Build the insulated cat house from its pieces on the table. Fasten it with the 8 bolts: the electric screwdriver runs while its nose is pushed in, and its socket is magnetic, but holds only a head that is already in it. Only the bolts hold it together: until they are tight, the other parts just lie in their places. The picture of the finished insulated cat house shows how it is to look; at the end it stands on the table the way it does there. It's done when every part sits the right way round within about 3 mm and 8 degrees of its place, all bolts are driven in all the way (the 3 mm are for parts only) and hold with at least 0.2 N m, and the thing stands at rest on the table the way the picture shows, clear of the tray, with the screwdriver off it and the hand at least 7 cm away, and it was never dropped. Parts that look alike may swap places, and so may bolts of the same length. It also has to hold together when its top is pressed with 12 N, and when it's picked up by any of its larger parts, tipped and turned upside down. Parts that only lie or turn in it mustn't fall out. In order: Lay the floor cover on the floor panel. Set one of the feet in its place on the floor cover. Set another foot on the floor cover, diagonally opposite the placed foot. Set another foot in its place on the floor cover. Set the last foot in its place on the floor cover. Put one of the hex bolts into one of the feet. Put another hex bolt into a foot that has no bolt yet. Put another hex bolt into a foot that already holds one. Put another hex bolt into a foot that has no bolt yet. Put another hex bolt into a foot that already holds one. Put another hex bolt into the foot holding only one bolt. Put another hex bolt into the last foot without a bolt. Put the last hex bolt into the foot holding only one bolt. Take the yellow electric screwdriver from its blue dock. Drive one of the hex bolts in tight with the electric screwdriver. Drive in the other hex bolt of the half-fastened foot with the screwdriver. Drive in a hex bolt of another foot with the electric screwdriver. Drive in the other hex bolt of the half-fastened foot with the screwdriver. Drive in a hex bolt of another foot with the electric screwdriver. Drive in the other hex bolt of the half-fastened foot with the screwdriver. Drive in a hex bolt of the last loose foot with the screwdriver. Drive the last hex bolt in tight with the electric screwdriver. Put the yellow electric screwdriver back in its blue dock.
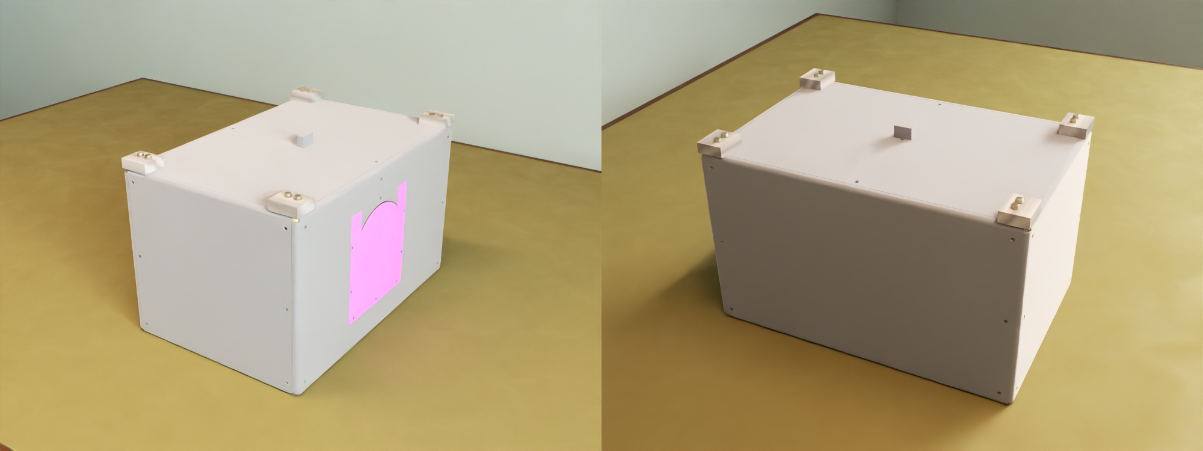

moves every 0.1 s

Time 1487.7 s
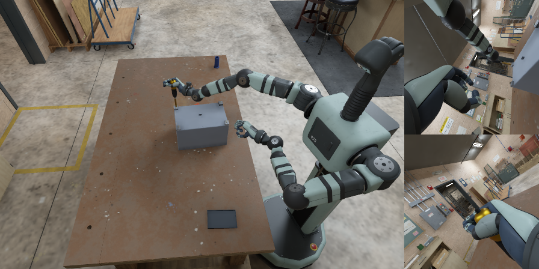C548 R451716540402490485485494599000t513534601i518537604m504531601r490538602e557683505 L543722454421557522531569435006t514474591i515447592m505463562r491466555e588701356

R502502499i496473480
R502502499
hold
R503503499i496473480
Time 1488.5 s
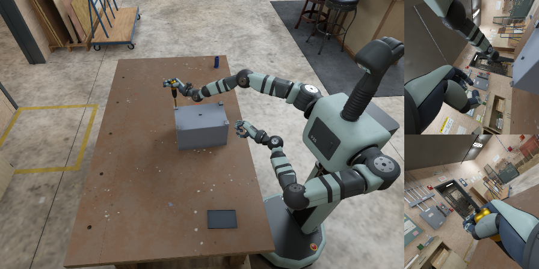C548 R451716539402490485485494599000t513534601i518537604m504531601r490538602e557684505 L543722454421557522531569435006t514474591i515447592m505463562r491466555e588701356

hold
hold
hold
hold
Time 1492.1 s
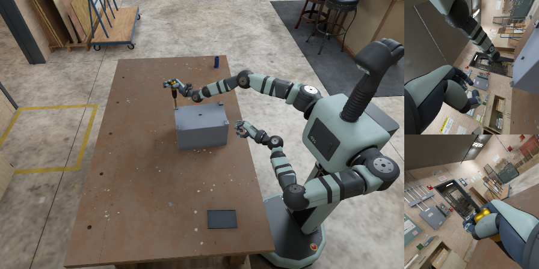C548 R451718540402491485485494599000t513534601i518537604m504531601r490538602e558686507 L543722454421557522531569435006t514474591i515447592m505463562r491466555e588702355

hold
hold
hold
hold
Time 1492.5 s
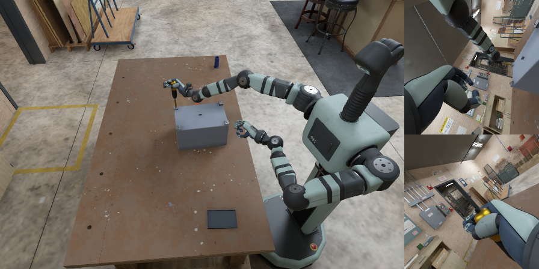C548 R451718540402491485485494599000t513534601i518537604m504531601r490538602e558686507 L543722454421557522531569435006t514474591i515447592m505463562r491466555e588702355

R502503499
hold
hold
hold
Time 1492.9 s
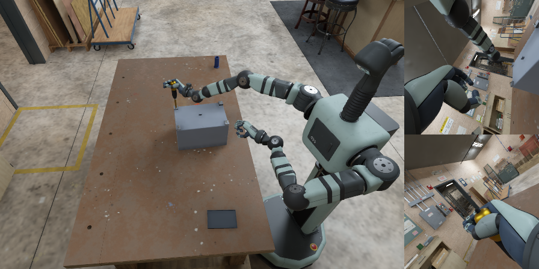C548 R451718540402491485485494599000t513534601i518537604m504531601r490538602e558686507 L543722454421557522531569435006t514474591i515447592m505463562r491466555e588702355

hold
Rt508519492
R503503499
hold
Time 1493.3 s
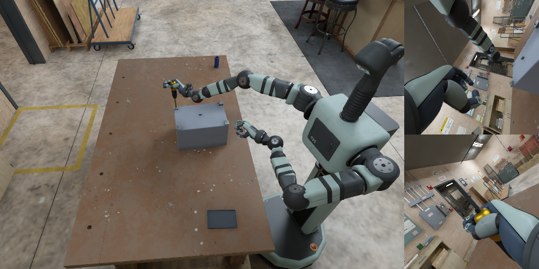C548 R451718540402490485485494599000t513534601i518537604m504531601r490538602e558686507 L543722454421557522531569435006t514474591i515447592m505463562r491466555e588702355

hold
hold
R502503500
L501500500
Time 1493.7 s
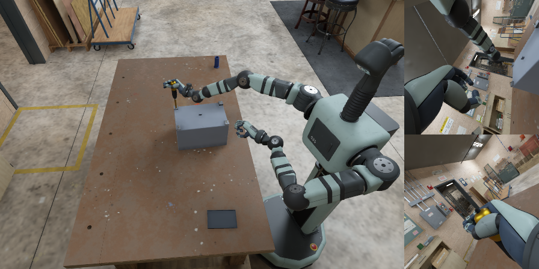C548 R451718540402490485485494599000t513534601i518537604m504531601r490538602e558686507 L544722454421557522531569435006t514474591i515447592m505463562r491466555e588702355

hold
hold
hold
hold
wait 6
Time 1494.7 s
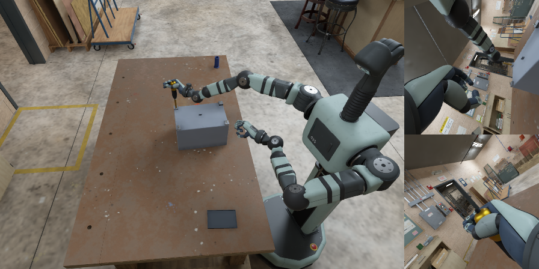C548 R451718540402491485485494599000t513534601i518537604m504531601r490538602e558687507 L544722454421557522531569435006t514474591i515447592m505463562r491466555e588702355

hold
hold
hold
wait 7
Ri496473480
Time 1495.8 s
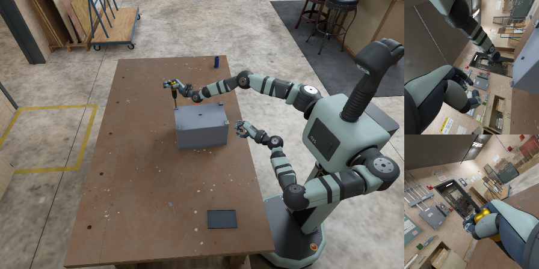C548 R451718540402491485485494599000t513534601i518537604m504531601r490538602e558687507 L544722454421557522531569435006t514474591i515447592m505463562r491466555e588702355

hold
hold
hold
hold
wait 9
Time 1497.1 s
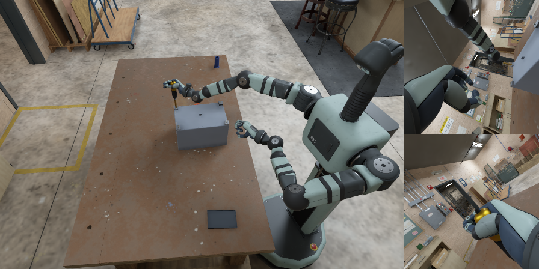C548 R451718540402491485485494599000t513534601i518537604m504531601r490538602e558687507 L544722454421557522531569435006t514474591i515447592m505463562r491466555e588702355

hold
hold
hold
hold
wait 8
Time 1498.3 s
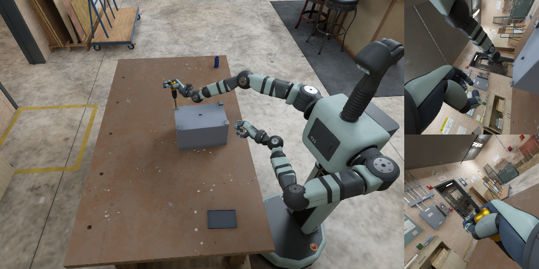C548 R451718540402491485485494599000t513534601i518537604m504531601r490538602e558687507 L544722454421557522531569435006t514474591i515447592m505463562r491466555e588702355

hold
hold
Rt507519491
hold
hold
Rt507519492
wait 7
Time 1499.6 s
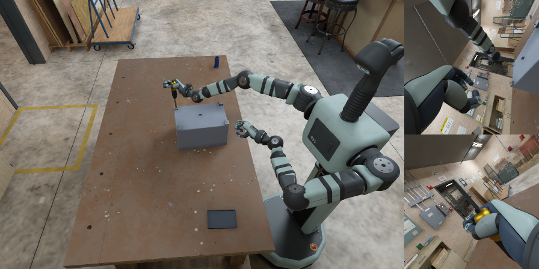C548 R451718540402491485485494599000t513534601i518537603m504531601r490538602e558687507 L544722454421557522531569435006t514474591i515447592m505463562r491466555e588702355

hold
hold
hold
hold
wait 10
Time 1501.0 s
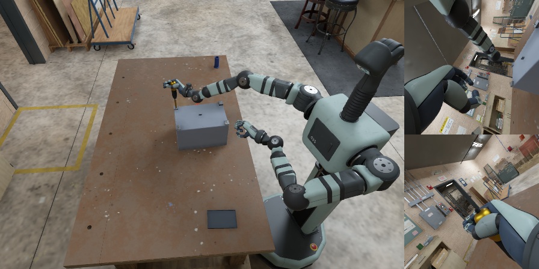C548 R451718540402491485485494599000t513534601i518537603m504531601r490538602e558687507 L544722454421557522531569435006t514474591i515447592m505463562r491466555e588702355

hold
hold
hold
hold
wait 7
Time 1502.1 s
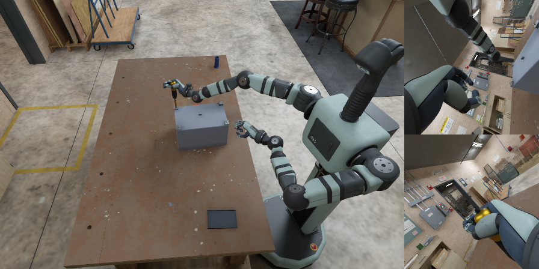C548 R451718540402491485485494599000t513534601i518537603m504531601r490538602e558687507 L544722454421557522531569435006t514474591i515447592m505463562r491466555e588702355

hold
R502502499
R502501499
R502497499
R503493500
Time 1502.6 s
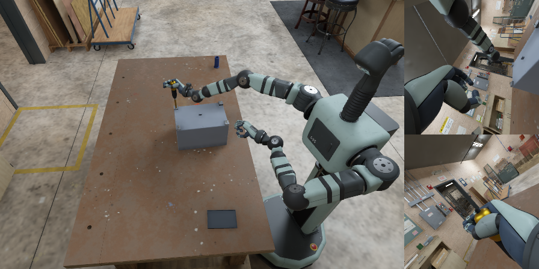C548 R451718540402491485485494599000t512534601i518537603m504531601r490538602e558686507 L543722454421557522532569435006t514474591i515447592m505463562r491466555e588702355

R504488497
R505480493i496473479
R506475483
R508476472
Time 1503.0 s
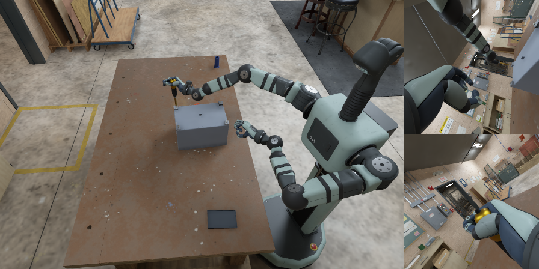C548 R452711535402490485486494599000t512534601i517537603m504531601r490538602e560679509 L543722454421557522532569435006t514474591i515447592m505463562r491466555e588702355

R509482461
R511490454501499501500
R511494449
R510495448i495472479
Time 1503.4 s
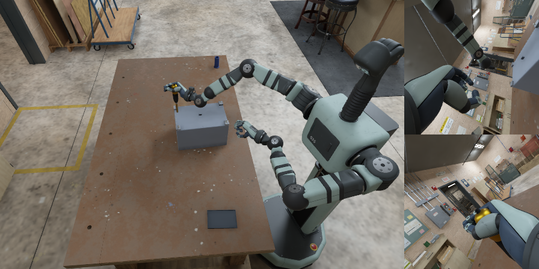C548 R456707516402489484485493599000t512534601i517537603m504531601r490538602e561671508 L543722454421557522532569435006t514474591i515447592m505463562r491466555e588702355

R509496450501500501500
R508500455i496474480
R506505466
R504508477
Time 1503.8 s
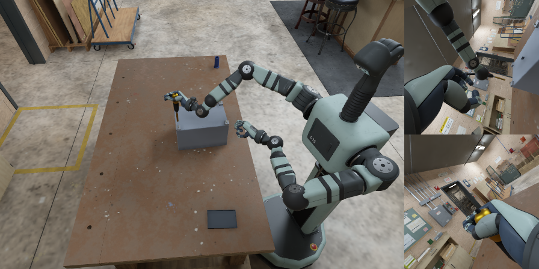C548 R458709499402489484485492599000t512534601i518537603m504531601r490538602e559671504 L543722454421557522532569435006t514474591i515447592m505463562r491466555e588702355

R503510487i495473480
R503508495i495472478
R502504499i495473479
Ri495473480
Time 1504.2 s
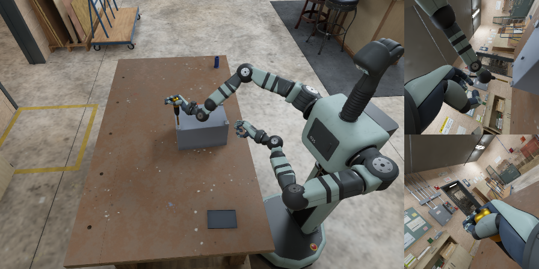C548 R458712498402488484485492599000t512534601i518537603m504531601r490538602e557674503 L543722454421557522532569435006t514474591i515447592m505463562r491466555e588702355

hold
hold
hold
hold
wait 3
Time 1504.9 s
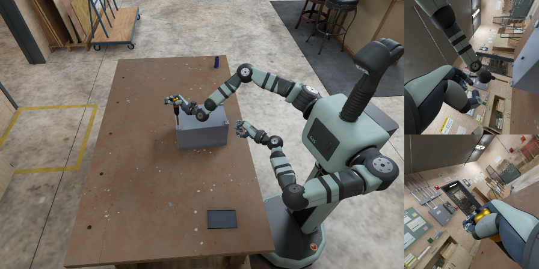C548 R458712497402488484485492599000t513534601i518537603m504531601r490538602e557674502 L543722454421557522532569435006t514474591i515447592m505463562r491466555e588702355

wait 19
Rt508519491
hold
hold
Rt508519492
hold
hold
hold
hold
hold
hold
hold
hold
hold
hold
hold
hold
hold
hold
hold
hold
hold
R503500500
R503503500
R503504501
R502504502
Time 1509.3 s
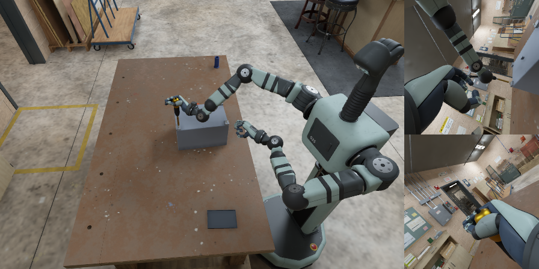C548 R458714498402488484485492599000t513534601i518537603m504531601r490538602e557674502 L543722454421557522532569435006t514474591i515447592m505463562r491466555e588702355

R502502501
hold
R503498499t508519491
hold
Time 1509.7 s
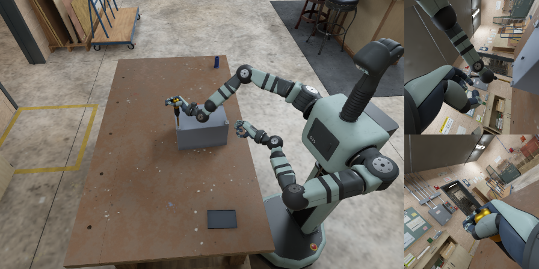C548 R458715498402488484485492599000t513534601i518537603m504531601r490538602e557675502 L543723454421557522532569435006t514474591i515447592m505463562r491466555e588702355

hold
Ri495473479
Rt508519492
Ri495472479
Ri495473479
Ri495474480
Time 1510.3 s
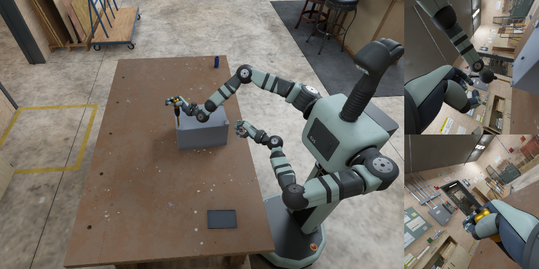C548 R458715498402488484485492599000t513534601i518537604m504531601r490538602e557675502 L543722454421557522532569435006t514474591i515447592m505463562r491466555e588702355

hold
Rt508519491
Ri495473479
hold
Ri495472479
hold
Rt508519492i495473480
Ri495473480
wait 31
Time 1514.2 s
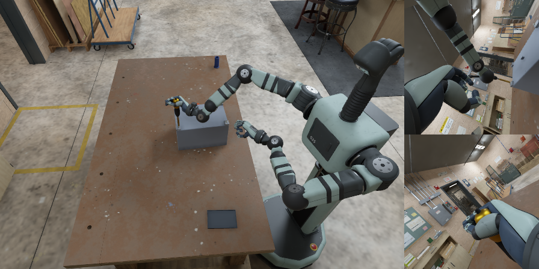C548 R458715498402488484485492599000t513534601i518537603m504531601r490538602e557675502 L543722454421557522532569435006t514474591i515447592m505463562r491466555e588702355

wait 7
R502497499
R502496499
R501496499
R500498499
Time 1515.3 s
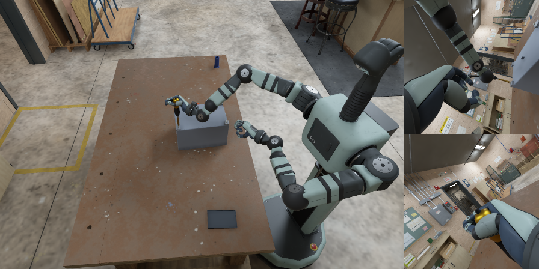C548 R458714498402488484485492599000t513534601i518537603m504531601r490538602e557675502 L543722454421557522532569435006t514474591i515447592m505463562r491466555e588702355

hold
R501498499
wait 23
Ri495473480
hold
Ri495474480
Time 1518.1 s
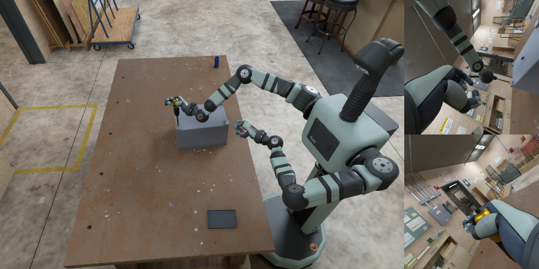C548 R458714498402488484485492599000t513534601i518537603m504531601r490538602e557675502 L543722454421557522532569435006t514474591i515447592m505463562r491466555e588702355

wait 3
Ri495473479
hold
hold
Ri495473480
hold
Ri495474480
hold
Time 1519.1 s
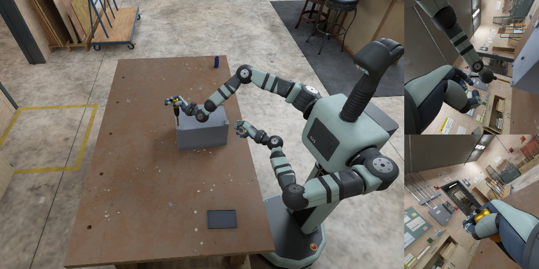C548 R458714498402488484485492599000t513534601i518537604m504531601r490538602e557675502 L543722454421557522532569435006t514474591i515447592m505463562r491466555e588702355

hold
hold
Ri495473479
hold
hold
hold
Rt508520491
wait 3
R502499500 L502500499
R502500500 L502502499
R502500499
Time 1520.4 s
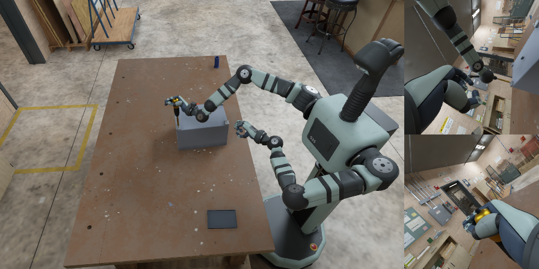C548 R458715498402488484485492599000t512534601i518536603m504531601r490538602e557675502 L543723454421557522532569435006t514474591i515447592m505463562r491466555e588702355

hold
hold
hold
hold
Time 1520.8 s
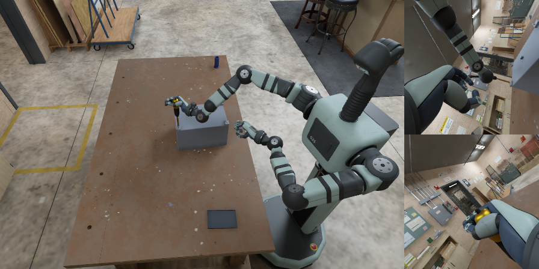C548 R458715498402488484485492599000t512534601i518536603m504531601r490538602e557675502 L543723454421557522532569435006t514474591i515447592m505463562r491466555e588702356

hold
hold
hold
hold
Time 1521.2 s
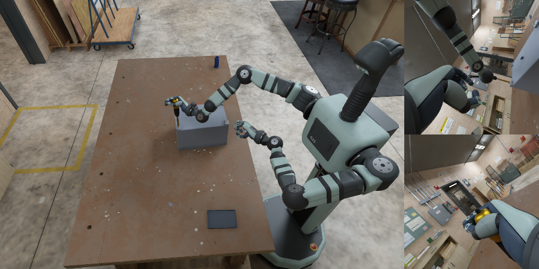C548 R458715498402488484485492599000t512534601i518536603m504531601r490538602e557675502 L543723454421557522532569435006t514474591i515447592m505463562r491466555e588702356

hold
hold
hold
hold
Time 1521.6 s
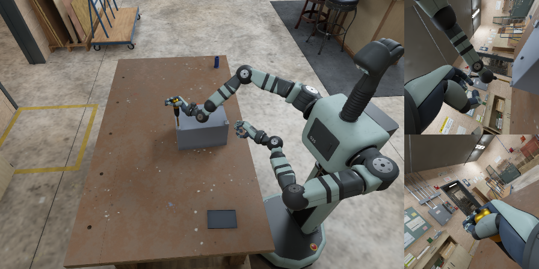C548 R458715498402488484485492599000t512534601i518536603m504531601r490538602e557675502 L543723454421557522532569435006t514474591i515447592m505463562r491466555e588702356

hold
hold
hold
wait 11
Rt509520491
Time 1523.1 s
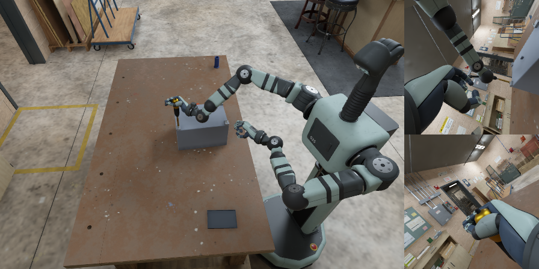C548 R458715498402488484485492599000t512534601i518536603m504531601r490538602e557675502 L543723454421557522532569435006t514474591i515447592m505463562r491466555e588702356

hold
Ri495473479
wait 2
Ri495473480
hold
Ri495474480
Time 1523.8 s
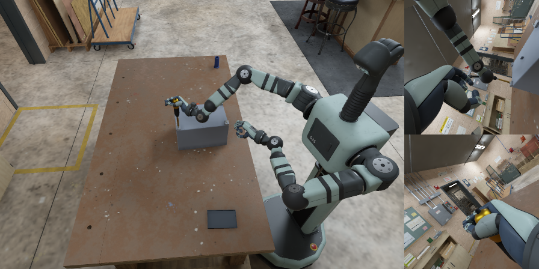C548 R458715498402488484485492599000t513534601i518537604m504531601r490538602e557675502 L543723454421557522532569435006t514474591i515447592m505463562r491466555e588702356

Rt508519491
hold
Ri495472478
hold
hold
Ri495472478
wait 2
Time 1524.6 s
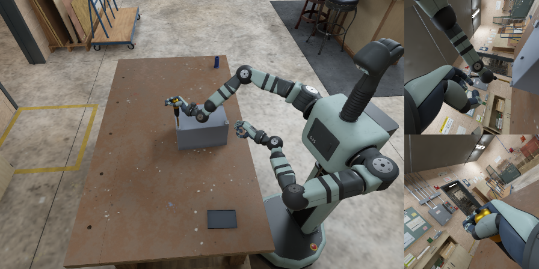C548 R458715498402488484485492599000t513534601i518536603m504531601r490538602e557675502 L543723454421557522532569435006t514474591i515447592m505463562r491466555e588702355

hold
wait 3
R502500499
R502502499
R502502499
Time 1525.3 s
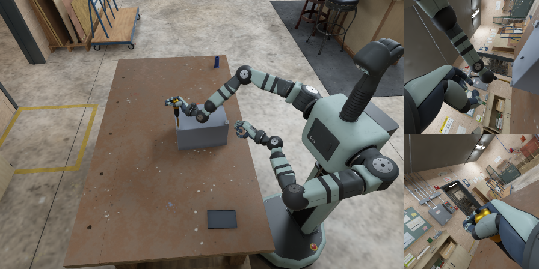C548 R458715498402488484485492599000t513534601i518536603m504531601r490538602e556676502 L543723454421557522532569435006t514474591i515447592m505463562r491466555e588702355

Ri495473479
R502503500i495473480
hold
hold
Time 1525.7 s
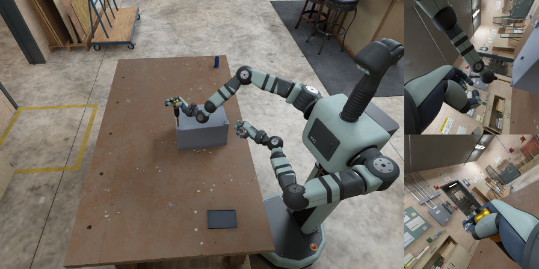C548 R458716498402489484485492599000t513534601i518537604m504531601r490538602e556676501 L543723454421557522531569435006t514474591i515447592m505463562r491466555e588702356

R501502499t508519492i495473480
R502503500
hold
R502502500
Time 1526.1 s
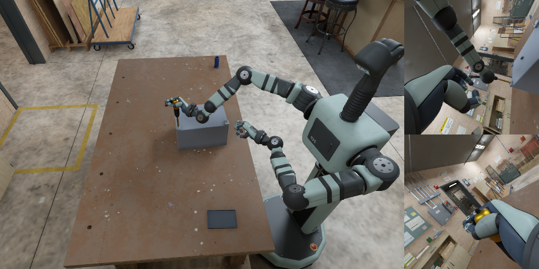C548 R458716498402489484485492599000t513534601i518537604m504531601r490538602e556676501 L543723454421557522531569435006t514474591i515447592m505463562r491466555e588702356

hold
R501503499
R502503499
hold
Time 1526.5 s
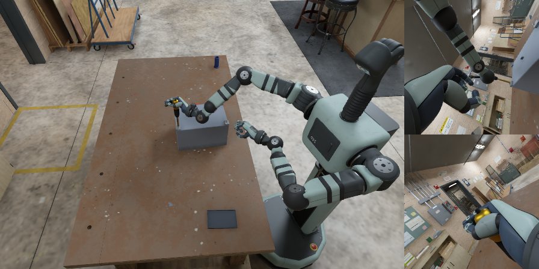C548 R458716498402489484485492599000t513534601i518537604m504531601r490538602e556677501 L543723454421557522531569435006t514474591i515447592m505463562r491466555e588702356

hold
hold
hold
hold
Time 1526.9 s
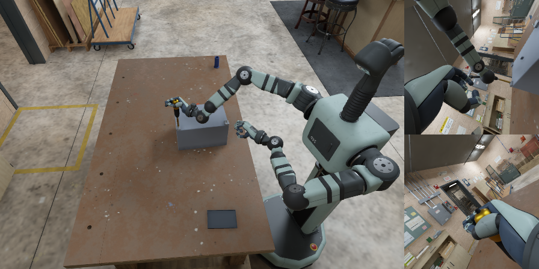C548 R458716498402489484485492599000t513534601i518537604m504531601r490538602e556677501 L543723454421557522531569435006t514474591i515447592m505463562r491466555e588702356

hold
Re501509504
hold
R502503501
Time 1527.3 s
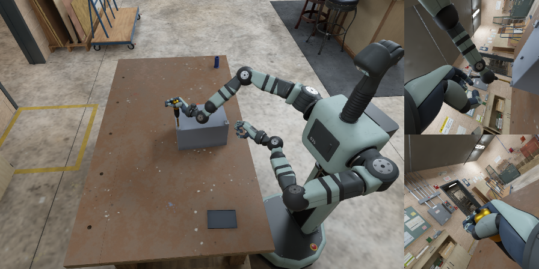C548 R458717498402489484485492599000t513534601i518537604m504531601r490538602e557678503 L543723454421557522532569435006t514474591i515447592m505463562r491466555e588703355

hold
hold
hold
hold
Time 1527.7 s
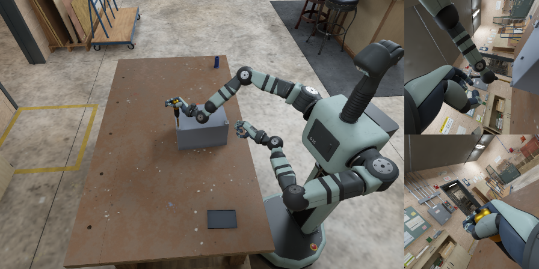C548 R458717498402489484485492599000t513534601i518537604m504531601r490538602e557678503 L543723454421557522531569435006t514474591i515447592m505463562r491466555e588703355

R502503499
hold
hold
hold
